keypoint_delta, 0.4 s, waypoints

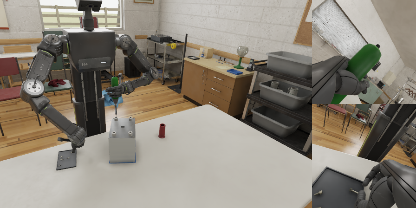R -423 769 922, -24 97 -3, -13 0 99, 4, tips 15 27 90, 15 51 92, 5 37 62, -8 34 56, -18 32 50. L -239 422 1013, -79 -11 -60, -61 23 76, 0, tips 14 -45 102, 17 -65 105, 3 -38 104, -10 -50 102, -23 -51 91. Base. Camera 791, 2 44 90, 100 -5 0

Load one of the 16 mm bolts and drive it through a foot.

R500500500499500505500500496t500499500m500500500l500500500 L500512500500501500500501500t499474485i500508500m501512493r500500500l500501500 B500500500
